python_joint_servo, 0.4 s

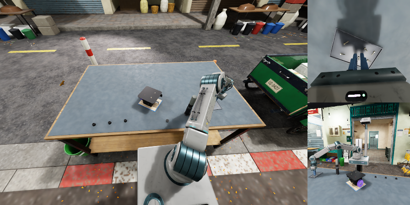R joints 29 70 -32 59 36 57 -2, 545 -471 22, 1 -3 -100, 86 50 0, 9. Torso joints 510. Base. Camera -1 142 755, 62 -6 -78, -10 -99 0
arm.servo_j([0.510, 1.227, -0.566, 1.035, 0.629, 1.003, -0.031])
arm.gripper.move(0.009)
torso.move(0.510)
base.move(0.000, 0.000, 0.000)

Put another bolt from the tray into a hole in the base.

arm.servo_j([0.511, 1.237, -0.563, 1.029, 0.630, 0.998, -0.029])
arm.gripper.move(0.010)
